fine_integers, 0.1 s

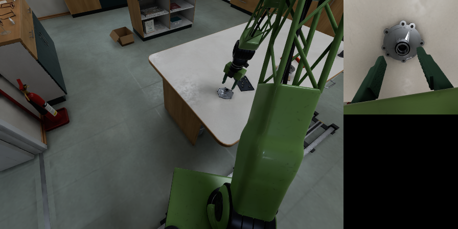R 749 -32 75, 1 0 -100, -61 -79 -1, 61. Base. Head 10 55. Camera 11 207 725, 57 10 -82, 17 -98 0
74910,-3165,7453,-29684,10089,-79,6067,0,0,0,1737,9583

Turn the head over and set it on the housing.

74935,-3255,6404,-29595,10318,-162,6014,2,-6,0,1743,9589
